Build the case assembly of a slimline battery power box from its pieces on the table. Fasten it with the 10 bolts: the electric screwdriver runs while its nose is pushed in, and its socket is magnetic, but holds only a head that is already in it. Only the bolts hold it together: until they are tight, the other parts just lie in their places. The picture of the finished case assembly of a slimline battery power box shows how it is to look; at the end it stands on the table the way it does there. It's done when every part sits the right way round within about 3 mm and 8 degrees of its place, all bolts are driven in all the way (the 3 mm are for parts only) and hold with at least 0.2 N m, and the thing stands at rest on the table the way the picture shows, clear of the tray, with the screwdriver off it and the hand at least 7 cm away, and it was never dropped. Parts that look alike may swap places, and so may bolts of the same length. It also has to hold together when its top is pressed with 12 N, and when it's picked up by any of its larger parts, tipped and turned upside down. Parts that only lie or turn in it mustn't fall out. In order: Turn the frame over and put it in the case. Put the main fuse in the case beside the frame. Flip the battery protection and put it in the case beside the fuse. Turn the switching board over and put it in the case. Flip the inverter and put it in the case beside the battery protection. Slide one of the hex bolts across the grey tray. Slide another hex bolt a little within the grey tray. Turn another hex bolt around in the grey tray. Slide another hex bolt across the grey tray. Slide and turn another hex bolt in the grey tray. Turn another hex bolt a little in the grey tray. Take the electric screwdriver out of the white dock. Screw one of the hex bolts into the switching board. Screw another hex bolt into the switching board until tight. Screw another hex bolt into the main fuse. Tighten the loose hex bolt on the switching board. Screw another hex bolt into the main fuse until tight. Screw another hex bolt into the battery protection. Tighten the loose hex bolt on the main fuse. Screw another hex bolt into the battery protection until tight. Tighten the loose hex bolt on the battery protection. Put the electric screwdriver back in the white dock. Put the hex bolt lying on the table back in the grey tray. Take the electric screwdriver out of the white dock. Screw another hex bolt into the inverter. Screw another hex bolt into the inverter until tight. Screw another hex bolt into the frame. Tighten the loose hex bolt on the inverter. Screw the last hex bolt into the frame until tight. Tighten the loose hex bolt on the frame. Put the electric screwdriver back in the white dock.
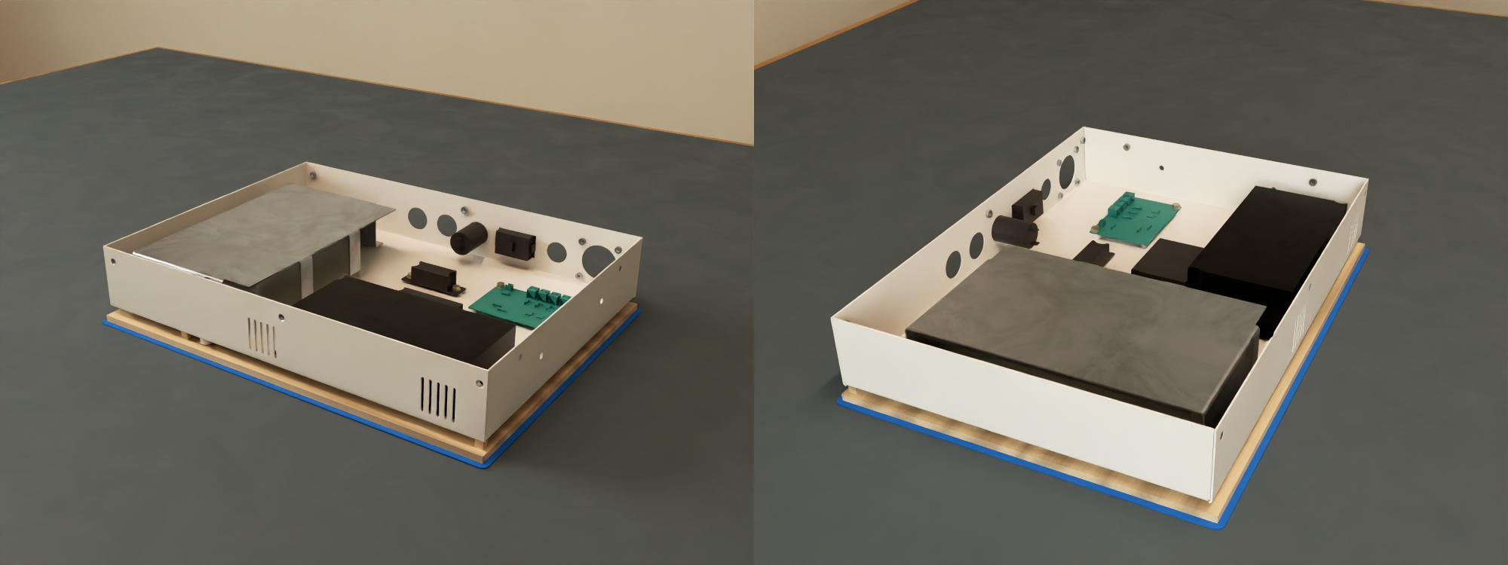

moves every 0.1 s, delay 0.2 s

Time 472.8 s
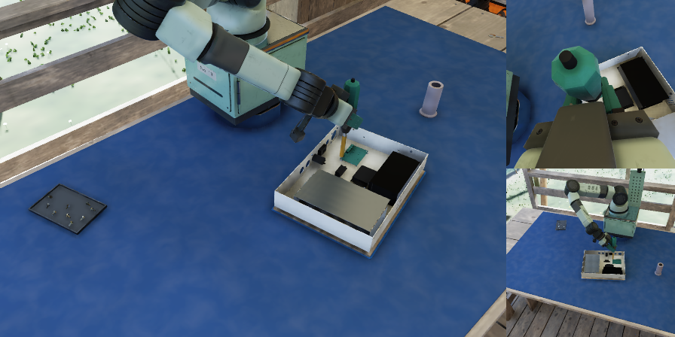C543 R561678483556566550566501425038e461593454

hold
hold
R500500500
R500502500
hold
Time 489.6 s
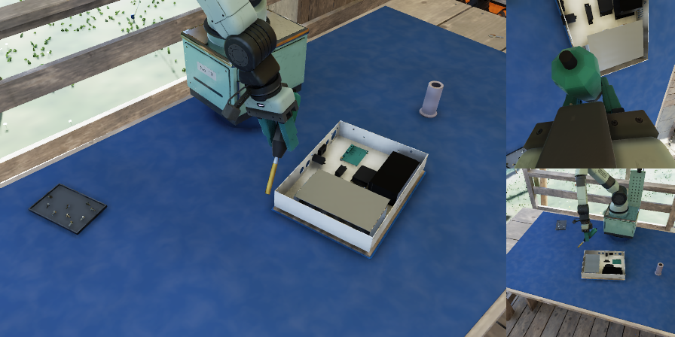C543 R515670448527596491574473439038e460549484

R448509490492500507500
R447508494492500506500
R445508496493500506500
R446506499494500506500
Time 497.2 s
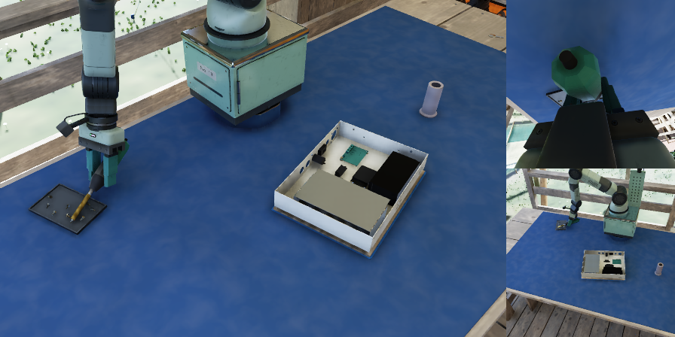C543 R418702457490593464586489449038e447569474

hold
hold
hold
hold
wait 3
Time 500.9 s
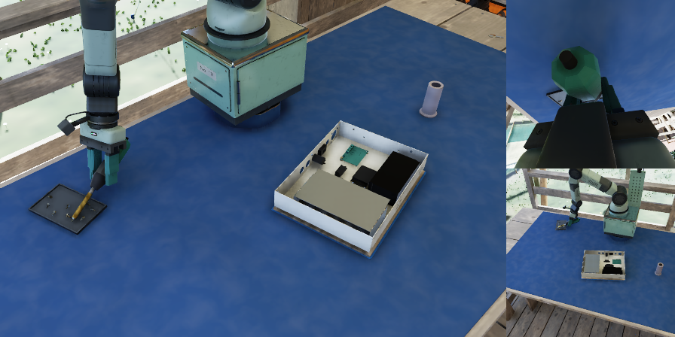C543 R418702457490593464586489450038e447569474

hold
R501496503
R503489510
R506480518
R509471524501498501500e508471520
R512464522503495502500
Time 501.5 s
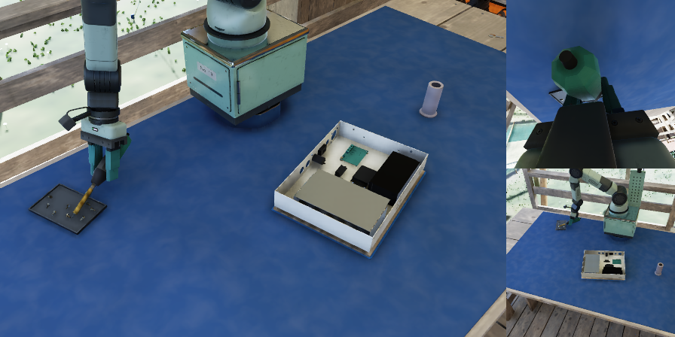C543 R420698461490593463586489450038e448565476

R518462508507491504500
R526465493510488505500
R536474483512486505500
R543483478512486505500
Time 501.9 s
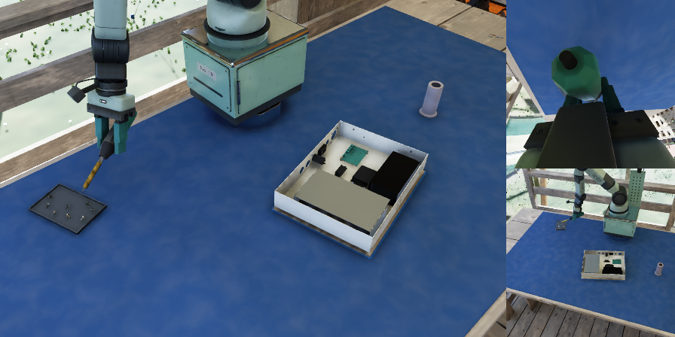C543 R427683465489595470591498460038e459549484

R550489476512487506500
R551491477512488506500e508491509
R550490480513488505500
R551488483513489504500
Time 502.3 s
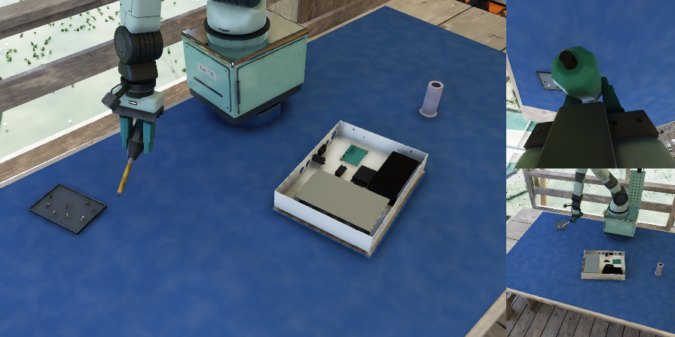C543 R447677456485598485597512478038e470543487

R551489486513489503500
R553490488513489504500
R554491491514490504500
R554491493514490504500
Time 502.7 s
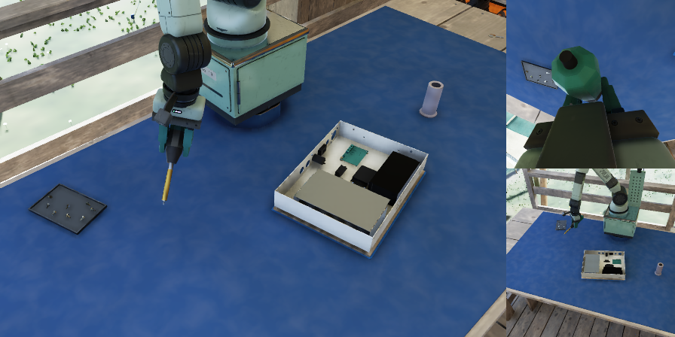C543 R468673449480598502598520497038e472543486

R554490495514490503500
R552490498514490503500
R553490501514490503500
R553492505514490504500
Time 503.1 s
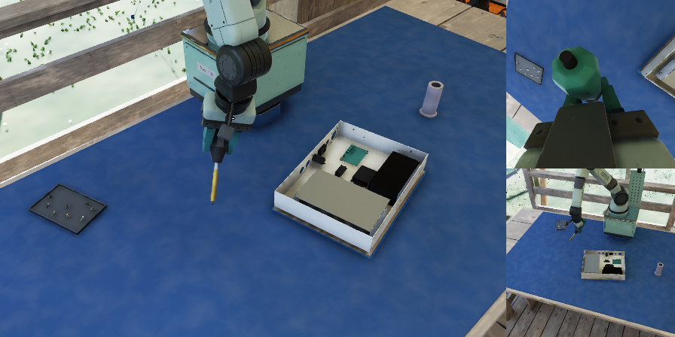C543 R492669447473595518596524517038e481547477

R555493508514489503500
R554493511514489503500
R553492513514489503500
R552493516514489503500
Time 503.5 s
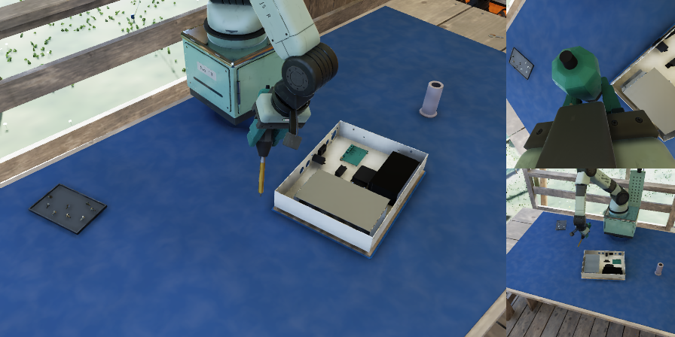C543 R514665450464588532590523536038e493554468

R552494522513489502500
R548495526513489502500
R546496530513488502500
R541497533512487502500
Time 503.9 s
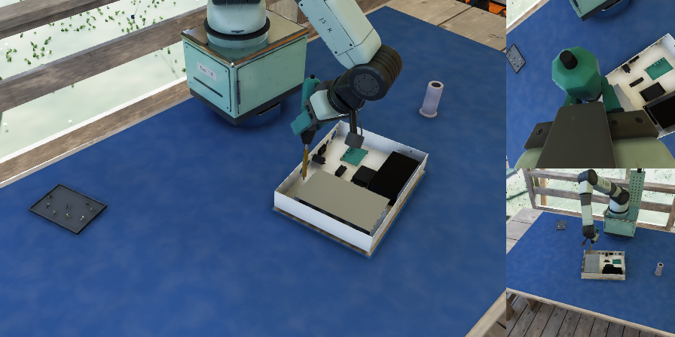C543 R536663459455579542582517555038e508563462

R539497537511487501500
R535498539510487500500
R532499542510486500500
R529505539509486500500
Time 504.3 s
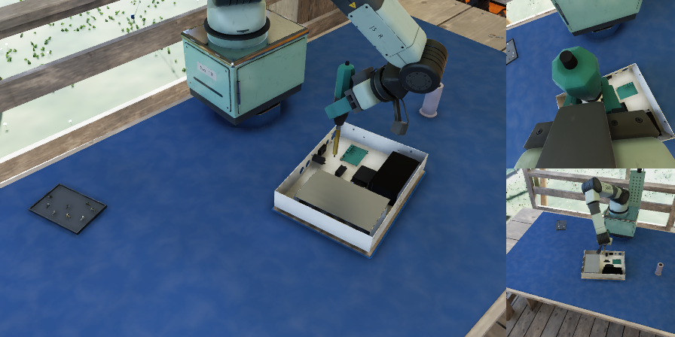C543 R553662475445570545569508572038e523570462

R529516530506489499500
R529525520504493499500
R529526512
R525522505500499500500
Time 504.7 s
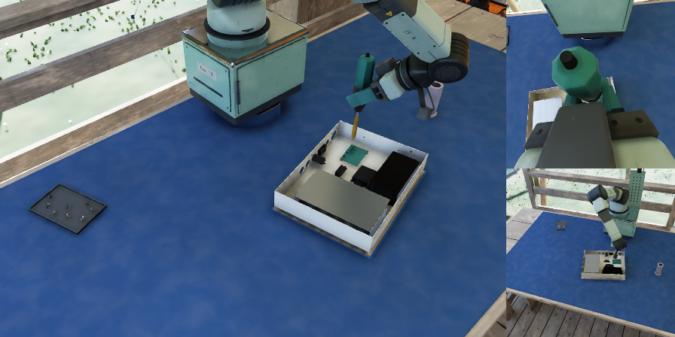C543 R565668488438566542556500583038e537579463

R516518502
R507514501
R502507500
hold
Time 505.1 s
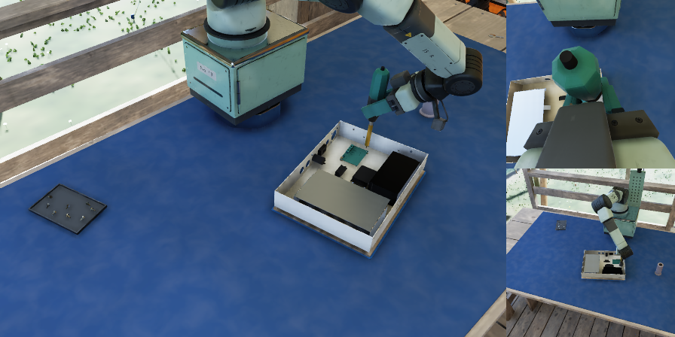C543 R573676490437566541555500583038e545588464

hold
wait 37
R501500499
R501501499
R501502500
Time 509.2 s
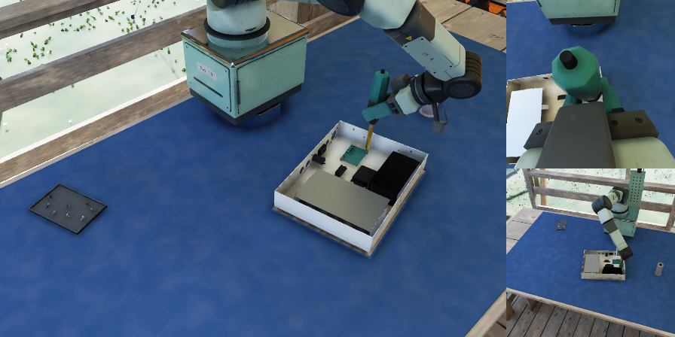C543 R573677490438567541555500583038e545588464

hold
R500501499
R500501499
hold
